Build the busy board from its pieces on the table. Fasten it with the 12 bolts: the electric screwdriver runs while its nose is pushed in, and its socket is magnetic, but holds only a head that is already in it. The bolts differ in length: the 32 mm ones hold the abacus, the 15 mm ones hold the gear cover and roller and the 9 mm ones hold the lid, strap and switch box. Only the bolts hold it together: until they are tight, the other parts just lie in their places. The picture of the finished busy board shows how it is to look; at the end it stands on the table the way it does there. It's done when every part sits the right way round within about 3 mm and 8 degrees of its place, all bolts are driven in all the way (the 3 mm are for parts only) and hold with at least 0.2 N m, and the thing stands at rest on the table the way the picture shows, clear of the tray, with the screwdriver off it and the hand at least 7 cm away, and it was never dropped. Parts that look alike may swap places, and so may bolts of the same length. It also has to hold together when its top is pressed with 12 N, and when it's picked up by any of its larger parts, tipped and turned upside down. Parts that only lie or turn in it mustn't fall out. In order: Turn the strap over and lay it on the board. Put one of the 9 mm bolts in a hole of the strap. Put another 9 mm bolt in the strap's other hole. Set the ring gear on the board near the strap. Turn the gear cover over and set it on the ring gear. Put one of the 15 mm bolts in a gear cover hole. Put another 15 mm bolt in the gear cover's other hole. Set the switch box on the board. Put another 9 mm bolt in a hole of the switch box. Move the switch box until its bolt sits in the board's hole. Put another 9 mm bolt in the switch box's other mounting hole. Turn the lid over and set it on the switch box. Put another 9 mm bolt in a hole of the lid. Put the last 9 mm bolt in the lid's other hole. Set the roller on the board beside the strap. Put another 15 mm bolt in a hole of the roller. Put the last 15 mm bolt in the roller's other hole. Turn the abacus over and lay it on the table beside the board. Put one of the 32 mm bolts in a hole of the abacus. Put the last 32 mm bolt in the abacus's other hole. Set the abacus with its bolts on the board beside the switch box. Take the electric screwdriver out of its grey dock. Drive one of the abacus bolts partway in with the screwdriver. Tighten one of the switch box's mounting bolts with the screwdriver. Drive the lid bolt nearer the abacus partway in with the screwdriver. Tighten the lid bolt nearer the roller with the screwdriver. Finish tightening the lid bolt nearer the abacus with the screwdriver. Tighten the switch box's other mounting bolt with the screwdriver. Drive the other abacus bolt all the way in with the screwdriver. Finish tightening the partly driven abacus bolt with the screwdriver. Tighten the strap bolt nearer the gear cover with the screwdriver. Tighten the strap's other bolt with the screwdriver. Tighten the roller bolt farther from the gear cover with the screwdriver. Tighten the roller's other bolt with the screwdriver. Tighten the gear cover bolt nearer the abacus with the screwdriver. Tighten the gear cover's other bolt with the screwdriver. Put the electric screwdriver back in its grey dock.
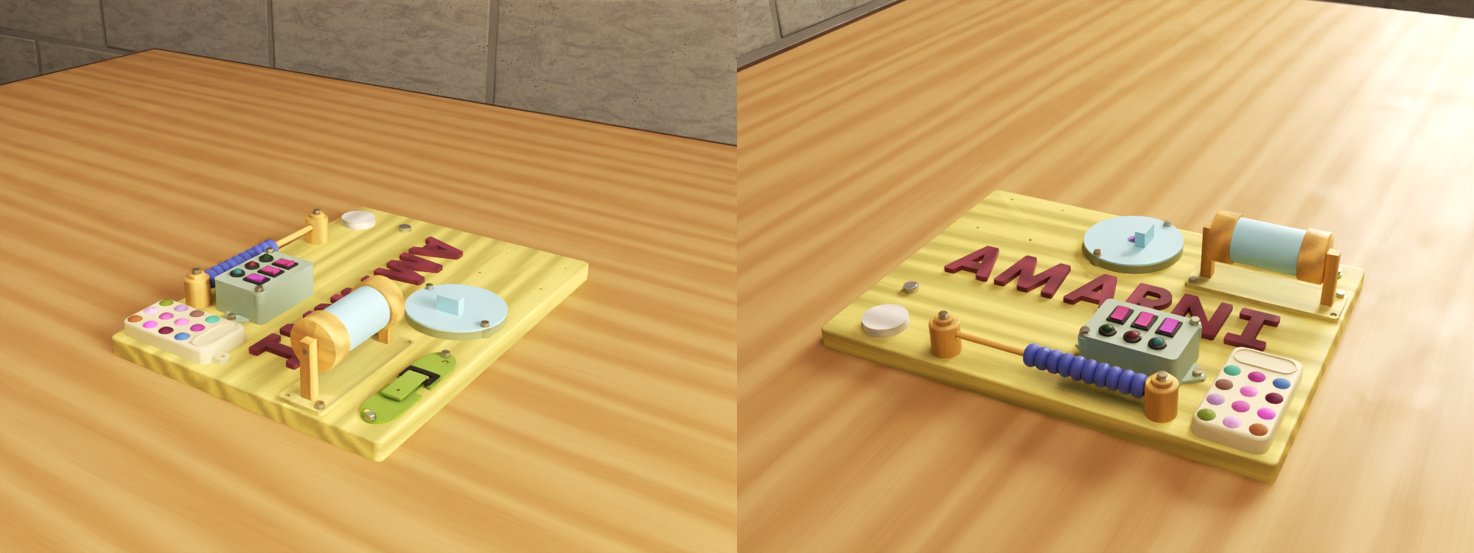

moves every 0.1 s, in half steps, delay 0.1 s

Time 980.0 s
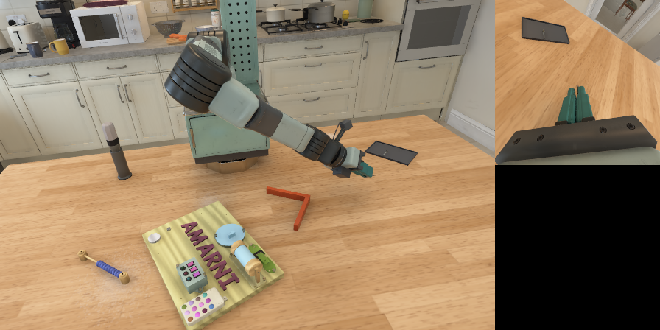C533 R574624427578561518555449434006e468535395

R424488427473506505500
R417490424471506506500
R416488426470506507500
R413488428471506509500
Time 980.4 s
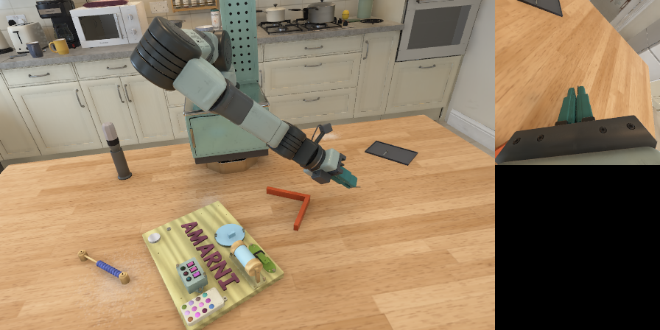C533 R557621411576565502554438443006e455524398

R408488433472504510500
R402490434472504512500
R401490436473504514500
R400490442474504516500
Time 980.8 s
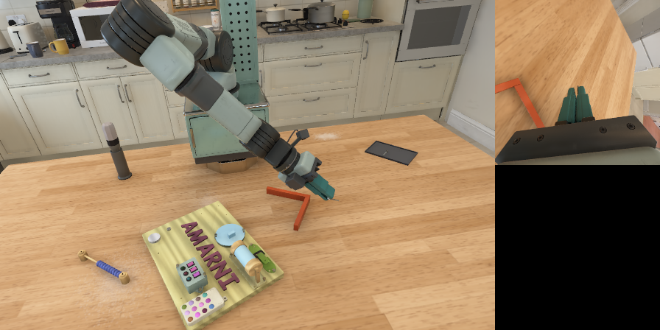C533 R538619397571569486558432455006e444513404

R403488449477504517500
R401488453478504518500
R403488456479502520500e485446535
R397488454480502522500
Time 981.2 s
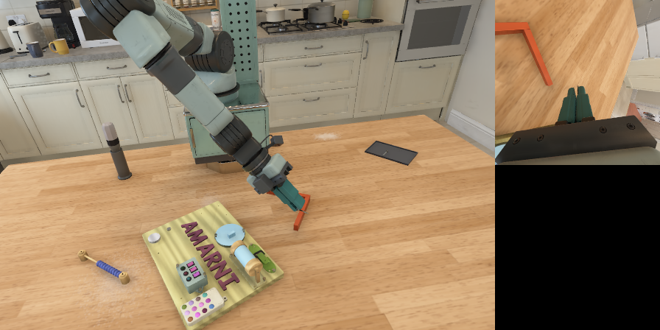C533 R518616387562574472565433465006e438503411

R393488455482502521500
R392490457484502522500
R393490463484500522500
R393488468485500524500
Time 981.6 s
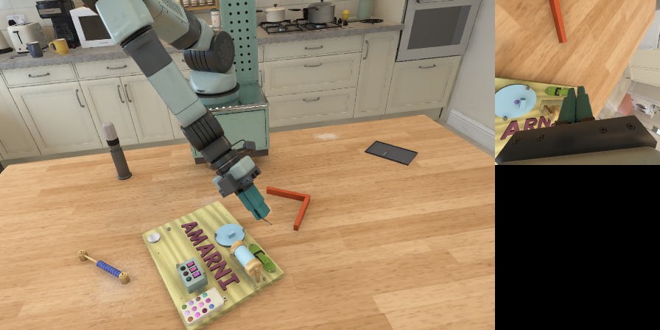C533 R496614378550578462574439472006e433495419

R388492471488500524500
R390500474490500523500
R391506480491500523500
R388510489492500524500
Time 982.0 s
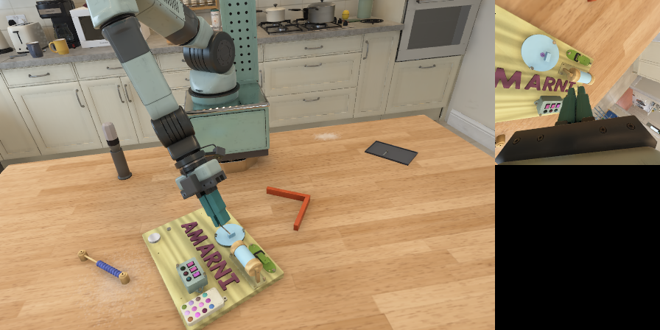C533 R473613372537581455584450478006e428491425

R384514490495500525500
R385518495497500524500
R385518497498500522500
R386516498499498523500e484504508
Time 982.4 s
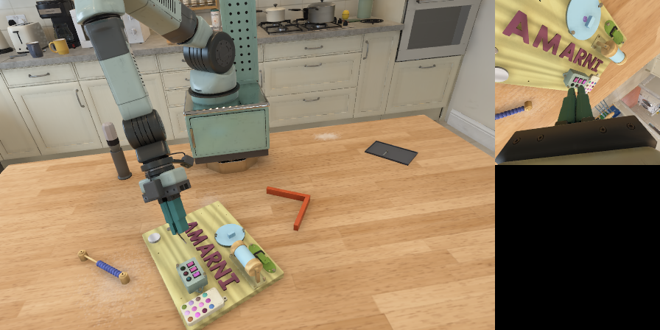C533 R449616371523585452591464480006e424491428

R390514501500498522500
R392516505502498521500
R390518510504498521500
R390518514504498521500
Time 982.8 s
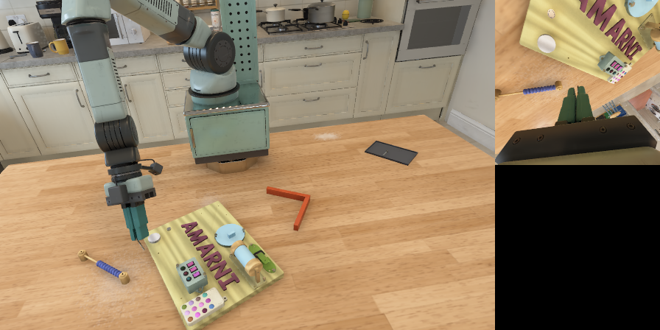C533 R426619371511588453596478481006e419493430

R391516521504498521500
R394516526505498518500
R396516530507496517500
R409514529507498514500
